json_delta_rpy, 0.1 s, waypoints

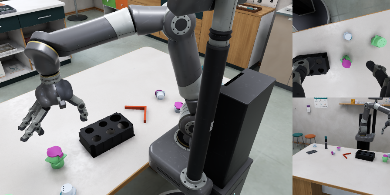R 350 396 343, 0 0 -100, 27 96 0, 126, tips 0 -77 176, 30 124 158, 0 73 178, -30 124 158. Base. Camera -322 659 915, 58 -59 -57, -71 -71 1

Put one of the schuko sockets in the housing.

{"arm": {"position": {"x": 21.4, "y": -47.9, "z": -15.6}, "rotation": {"roll": 0.0, "pitch": 0.0, "yaw": -16.2}, "grip": 0.72, "thumb": {"thumb_x": 0.0, "thumb_y": 6.9, "thumb_z": 0.0}, "index": {"index_x": 0.0, "index_y": 0.9, "index_z": -0.6}, "middle": {"middle_x": 0.0, "middle_y": -11.9, "middle_z": 0.0}, "ring": {"ring_x": 0.0, "ring_y": 0.9, "ring_z": -0.6}}}
